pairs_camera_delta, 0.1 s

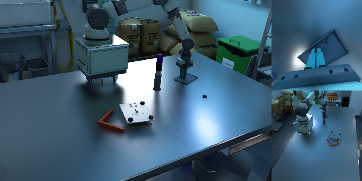R 302 -91 1800, -5 89 46, 93 -13 36, 6. Camera 749, 6 -88 -46

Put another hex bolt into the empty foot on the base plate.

position x=+0 y=-3 z=-1 grip=-6
